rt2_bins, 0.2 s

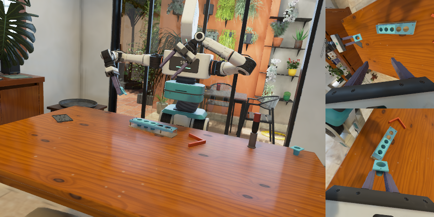R 369 -344 209, 6 47 -88, 96 23 19, 30. L 414 -18 387, 32 -56 -77, 10 82 -56, 86. Base. Camera 1725 430 500, -92 -32 -23, -35 93 10

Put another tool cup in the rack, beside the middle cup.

0 137 161 142 135 125 125 215 128 128 128 128 127 128 84 128 128 128
